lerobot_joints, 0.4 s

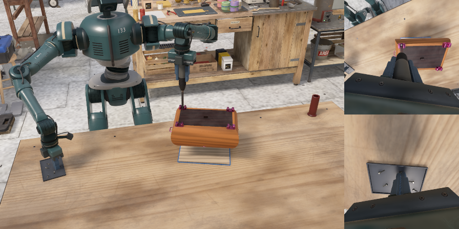R joints 75 40 -103 67 -92 65 -92, 537 -298 15, 0 0 -100, 86 51 0, 2. L joints 99 54 -78 95 97 -108 10, 466 290 348, 1 0 -100, 53 85 0, 32. Torso joints 406. Base. Camera 1783 12 994, -84 15 -53, 19 98 -3
{"right_j1.pos": 75.0, "right_j2.pos": 39.7, "right_j3.pos": -103.3, "right_j4.pos": 66.9, "right_j5.pos": -91.8, "right_j6.pos": 64.5, "right_j7.pos": -92.0, "right_grip.pos": 1, "left_j1.pos": 99.3, "left_j2.pos": 54.4, "left_j3.pos": -78.3, "left_j4.pos": 95.4, "left_j5.pos": 97.4, "left_j6.pos": -107.8, "left_j7.pos": 10.4, "left_grip.pos": 29, "t1.pos": 406.1, "forward.pos": 0.0, "left.pos": 0.0, "turn_left.pos": 0.0}

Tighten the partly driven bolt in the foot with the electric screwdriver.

{"right_j1.pos": 75.0, "right_j2.pos": 39.5, "right_j3.pos": -103.3, "right_j4.pos": 66.6, "right_j5.pos": -91.7, "right_j6.pos": 64.6, "right_j7.pos": -92.1, "right_grip.pos": 0, "left_j1.pos": 98.8, "left_j2.pos": 54.3, "left_j3.pos": -78.8, "left_j4.pos": 95.2, "left_j5.pos": 97.3, "left_j6.pos": -107.7, "left_j7.pos": 10.1, "left_grip.pos": 0, "t1.pos": 405.7, "forward.pos": 0.0, "left.pos": 0.2, "turn_left.pos": 0.0}
